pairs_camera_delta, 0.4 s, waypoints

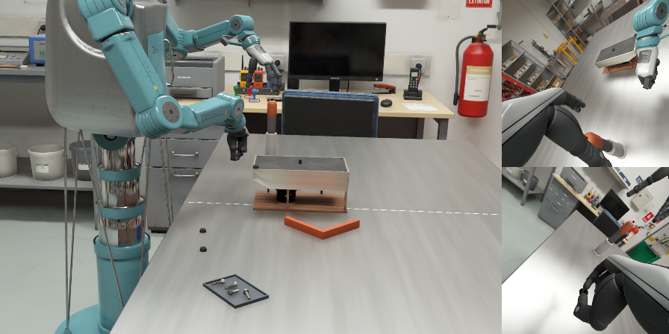R -40 -20 1999, 0 95 31, 34 -29 89, 4, tips 17 33 107, 18 58 108, 7 45 63. L 36 -271 2169, -1 96 27, -76 -18 62, 96, tips 15 12 123, 21 -106 124, 4 -106 125. Base. Camera 1323, 2 -96 -26

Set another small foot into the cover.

R: position x=+50 y=-44 z=-141 rotation rx=-0.4 ry=+20.8 rz=+5.8 grip=-4 thumb thumb_x=+0 thumb_y=+3 thumb_z=-2 index index_x=+1 index_y=-7 index_z=-4 middle middle_x=+0 middle_y=-1 middle_z=+0 | L: position x=+0 y=+0 z=+0
